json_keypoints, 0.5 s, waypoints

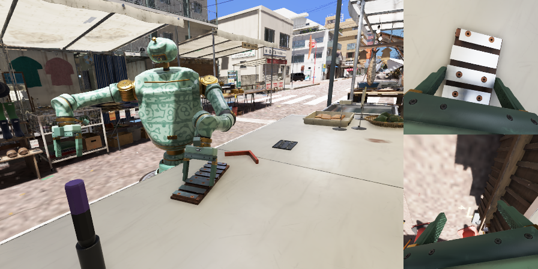R 503 -409 104, 21 -1 -98, 34 94 7, 105. L 693 128 30, 33 -19 -92, -50 -87 0, 96. Base. Camera 1371 116 374, -97 5 -25, 7 100 -5
{"right": {"points": [478.0, -408.2, 221.0, 482.0, -467.6, 99.5, 524.4, -350.2, 107.9]}, "left": {"points": [652.7, 150.5, 140.8, 664.1, 78.1, 29.6, 721.4, 178.4, 30.2]}, "base": [0.0, 0.0, 0.000]}

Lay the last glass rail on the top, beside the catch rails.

{"right": {"points": [478.5, -408.9, 221.1, 482.5, -468.4, 99.6, 524.9, -350.9, 107.9]}, "left": {"points": [653.0, 149.6, 131.3, 666.7, 82.0, 19.8, 718.3, 174.0, 20.3]}, "base": [0.1, -0.2, -0.001]}
